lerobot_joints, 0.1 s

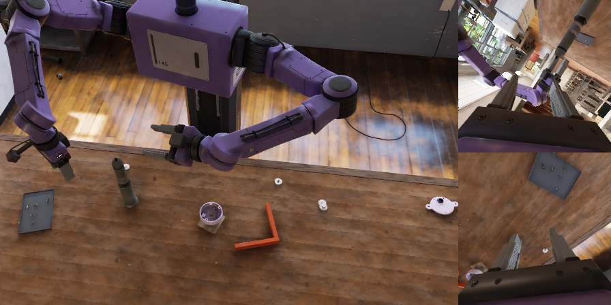R joints 127 25 44 84 -27 -85 -95, 563 -170 959, -1 0 -100, -37 -93 1, 56. L joints 108 67 70 115 6 -51 -50, 455 77 1069, -1 -97 -23, 93 7 -36, 60. Torso joints 700. Base. Camera 1048 521 1923, -58 -22 -79, -36 93 0
{"right_j1.pos": 127.0, "right_j2.pos": 24.9, "right_j3.pos": 44.2, "right_j4.pos": 83.9, "right_j5.pos": -26.8, "right_j6.pos": -84.6, "right_j7.pos": -95.4, "right_grip.pos": 59, "left_j1.pos": 108.0, "left_j2.pos": 66.6, "left_j3.pos": 69.9, "left_j4.pos": 114.6, "left_j5.pos": 5.9, "left_j6.pos": -51.2, "left_j7.pos": -50.0, "left_grip.pos": 64, "t1.pos": 700.1, "forward.pos": 0.0, "left.pos": 0.0, "turn_left.pos": 0.0}

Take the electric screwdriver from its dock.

{"right_j1.pos": 123.2, "right_j2.pos": 26.7, "right_j3.pos": 39.5, "right_j4.pos": 81.1, "right_j5.pos": -29.8, "right_j6.pos": -78.2, "right_j7.pos": -91.4, "right_grip.pos": 56, "left_j1.pos": 113.1, "left_j2.pos": 61.7, "left_j3.pos": 68.7, "left_j4.pos": 113.8, "left_j5.pos": -6.5, "left_j6.pos": -50.6, "left_j7.pos": -53.6, "left_grip.pos": 63, "t1.pos": 700.1, "forward.pos": 0.0, "left.pos": 0.0, "turn_left.pos": 0.0}
